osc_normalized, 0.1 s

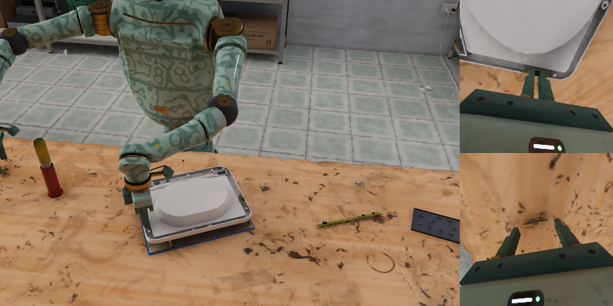R 559 -396 40, 0 0 -100, 83 56 0, 70. L 623 200 66, 0 0 -100, 76 65 0, 9. Base. Camera 1327 737 937, -74 -30 -60, -37 93 0

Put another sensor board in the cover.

[0.000, 0.000, 0.000, 0.000, 0.000, 0.000, -0.27, -0.002, -0.001, -0.003, 0.000, 0.000, 0.000, 0.89, 0.000, 0.000, 0.000]
